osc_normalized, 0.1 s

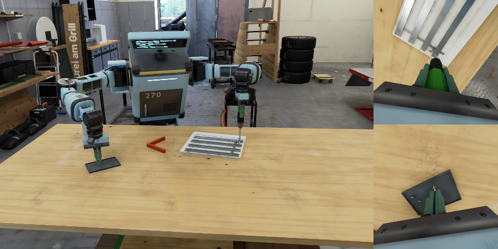R 555 -383 39, 0 0 -100, 4 -100 0, 2. L 485 355 170, -1 0 -100, -98 19 1, 33. Base. Camera 1881 -287 681, -91 23 -35, 25 97 -2

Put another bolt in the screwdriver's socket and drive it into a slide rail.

[0.000, 0.000, 0.000, 0.000, 0.000, 0.000, 0.99, 0.000, -0.003, -0.003, 0.000, 0.000, 0.000, 1.00, 0.000, 0.000, 0.000]
